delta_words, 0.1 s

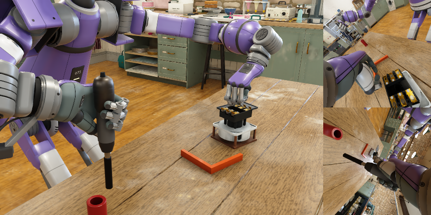R -44 223 488, 93 35 -10, 6 11 99, 0, tips 64 96 79, 21 34 79, 5 30 66, -11 29 67. L 233 355 943, -1 100 -1, 77 2 64, 2, tips 18 -34 106, 19 -59 108, 7 -43 74, -10 -40 66. Base. Camera 1254, 0 36 93, 100 0 0

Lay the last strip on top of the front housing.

R up 1 away 1 tipaway 0t500499501i500500498m500502498r500502495 L right 0 close 1t500500500i500501500m500500500r500500500 B500502500
